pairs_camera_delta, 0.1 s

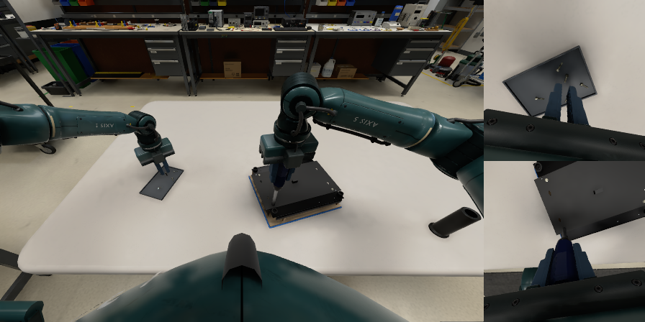R 97 38 435, 0 70 71, 99 -12 12, 29. L -295 35 652, 0 71 71, 82 -41 40, 10. Base. Head 0 45. Camera 1287, 0 -71 -71

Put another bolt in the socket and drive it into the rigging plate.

R: position x=+1 y=+3 z=+4 rotation rx=-0.6 ry=+0.0 rz=+0.0 grip=-29 | L: position x=+0 y=+0 z=+1 rotation rx=-0.1 ry=+0.0 rz=+0.0 | base forward=+0 left=+0 turn_left=+0.0 | head pan=+0.1 tilt=+0.0
